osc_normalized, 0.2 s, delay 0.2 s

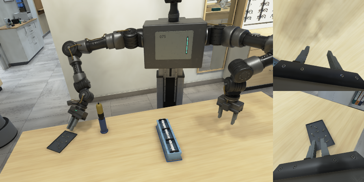R 443 -604 55, 64 -39 -66, -44 -89 10, 15. L 400 270 116, 0 0 -100, 73 69 0, 60. Base. Camera 1174 -76 744, -85 -13 -51, -12 99 -7

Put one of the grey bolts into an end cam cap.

[-0.013, 0.002, -0.032, 0.008, -0.049, -0.034, 0.76, 0.000, 0.000, 0.000, 0.000, 0.000, 0.000, -0.10, 0.000, 0.000, 0.000]
